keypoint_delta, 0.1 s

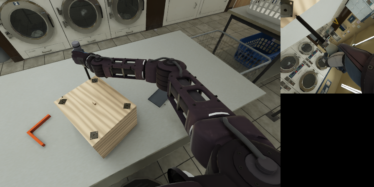R -273 371 548, -18 8 98, -97 12 -19, 0, tips 30 53 86, 17 30 60, 5 28 60, -8 25 56, -18 24 55. Base. Head -26 51. Camera 700, 0 78 62, 100 0 0

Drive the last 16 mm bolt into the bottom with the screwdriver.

R500504500501499500501499500t499503499i501509484m500508487r499511491l500509483 B500500500 E501500
